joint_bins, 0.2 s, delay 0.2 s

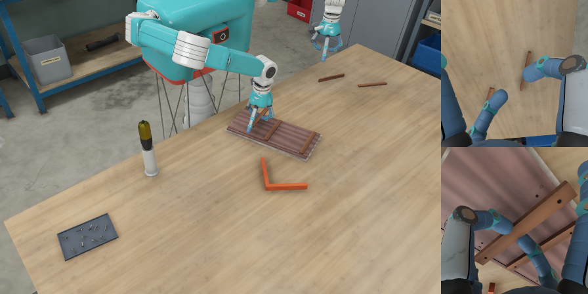R joints 103 29 -102 97 -80 62 -114, 416 -35 38, -1 1 -100, 95 32 0, 11, tips 0 -12 110, 81 0 119, 0 12 110, -86 0 117. L joints 77 84 -60 119 -78 92 -92, 399 330 179, 1 0 -100, -83 -55 0, 27, tips 0 20 111, 96 0 108, 0 -20 111, -96 0 109. Torso joints 351. Base. Camera 1155 -854 903, -56 48 -68, 65 76 0

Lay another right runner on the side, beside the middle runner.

125 130 126 130 124 126 128 0 128 128 128 128 128 128 128 128 128 128 128 128 128 128 128 128 128 128 128 54 128 128 128 128 128 128 128 128 128 128 128 128 128 128 128 128
